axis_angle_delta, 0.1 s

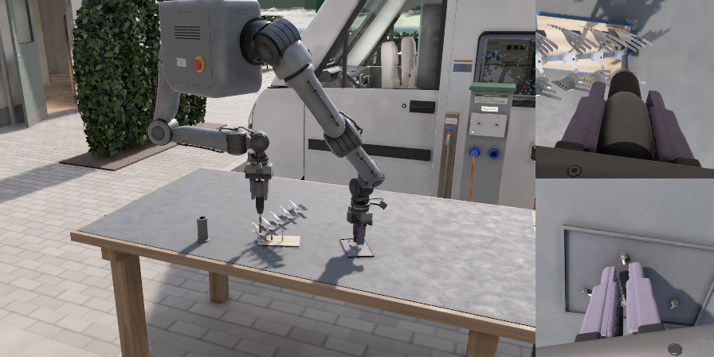R 438 -254 27, 1 0 -100, -34 -94 0, 11. L 208 33 183, 0 -1 -100, -61 79 0, 37. Base. Camera -932 -1284 820, 63 71 -31, 74 -67 -1

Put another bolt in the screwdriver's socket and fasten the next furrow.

right position: 0.0 0.0 0.0
left position: -0.1 0.0 0.2; rotation: 0.90 -0.42 0.09 0.4; gripper: 0.0
base: 0.0 0.0 0.0
